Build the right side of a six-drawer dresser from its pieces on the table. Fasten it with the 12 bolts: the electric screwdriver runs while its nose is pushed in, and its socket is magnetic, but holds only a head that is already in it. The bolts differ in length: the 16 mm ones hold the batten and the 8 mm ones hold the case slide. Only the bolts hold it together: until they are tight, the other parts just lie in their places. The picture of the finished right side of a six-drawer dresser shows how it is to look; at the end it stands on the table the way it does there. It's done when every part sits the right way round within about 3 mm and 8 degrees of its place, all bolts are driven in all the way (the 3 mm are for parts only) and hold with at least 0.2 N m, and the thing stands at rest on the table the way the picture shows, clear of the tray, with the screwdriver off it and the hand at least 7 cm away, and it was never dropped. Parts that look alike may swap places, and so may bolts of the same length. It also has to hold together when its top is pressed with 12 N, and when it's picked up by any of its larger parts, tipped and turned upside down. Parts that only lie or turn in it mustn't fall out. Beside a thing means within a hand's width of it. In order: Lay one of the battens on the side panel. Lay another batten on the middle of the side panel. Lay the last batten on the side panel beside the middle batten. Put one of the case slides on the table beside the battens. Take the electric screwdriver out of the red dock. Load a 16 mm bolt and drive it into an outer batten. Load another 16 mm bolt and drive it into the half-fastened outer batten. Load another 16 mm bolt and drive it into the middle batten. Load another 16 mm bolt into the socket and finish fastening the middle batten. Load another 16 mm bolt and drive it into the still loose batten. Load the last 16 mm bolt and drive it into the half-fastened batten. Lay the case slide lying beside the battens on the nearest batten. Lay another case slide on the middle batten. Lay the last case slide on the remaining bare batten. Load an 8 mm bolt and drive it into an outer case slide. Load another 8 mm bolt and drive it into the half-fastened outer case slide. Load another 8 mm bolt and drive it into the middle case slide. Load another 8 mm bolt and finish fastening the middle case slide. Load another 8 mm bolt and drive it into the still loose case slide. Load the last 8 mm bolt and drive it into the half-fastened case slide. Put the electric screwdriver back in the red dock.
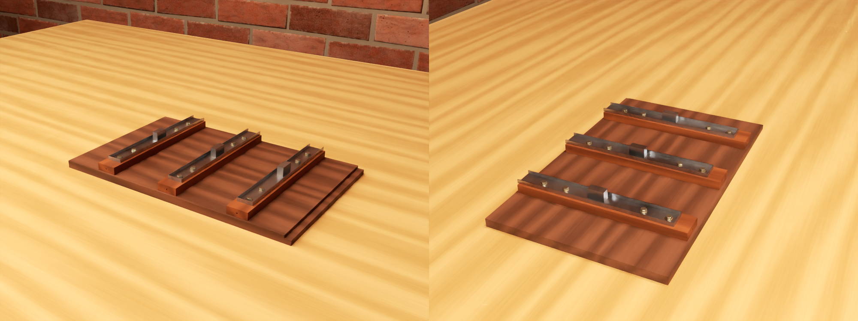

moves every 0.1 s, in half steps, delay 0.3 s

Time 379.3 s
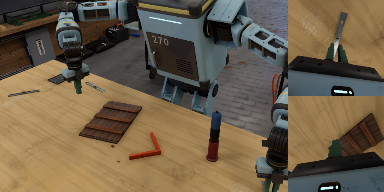C530 R421673563500600500577500564000e406598636 L601699430500600500598500483013e633612492

L500510502500502500500
L500510502
L502510502
L502508502
L502508504
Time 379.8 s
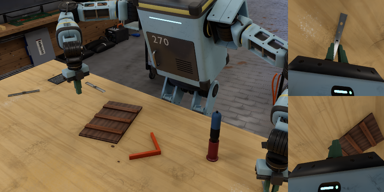C530 R421673563500600500577500564000e406598636 L601702431500600500598500482013e633612492

L502510504
L502512502
L502510500
L500508500
L500508500
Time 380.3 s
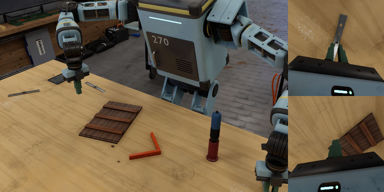C530 R421673563500600500577500564000e406598636 L602705432500600500598500482013e633613492

L500508500
L500506500
L500506500
hold
L500504500
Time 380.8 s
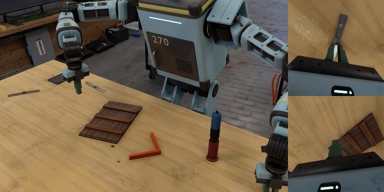C530 R421673563500600500577500564000e406598636 L602707432500600500598500482013e632614492

L500504500
L500504500
L500500500
hold
hold
hold
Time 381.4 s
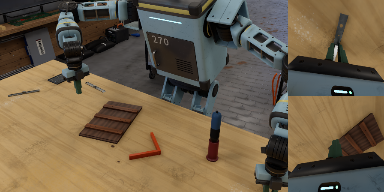C530 R421673563500600500577500564000e406598636 L602708432500600500598500482013e631615492

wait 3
L500498500
L500496500500500500487
hold
L500498500
hold
L500498500
L500492500
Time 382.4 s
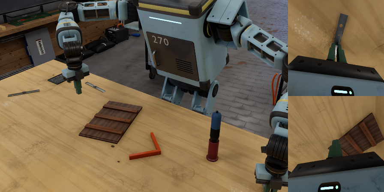C530 R421673563500600500577500564000e406598636 L602707432500600500598500482007e632614492

L500484500
L498474500
L498472500
L500482500
hold
hold
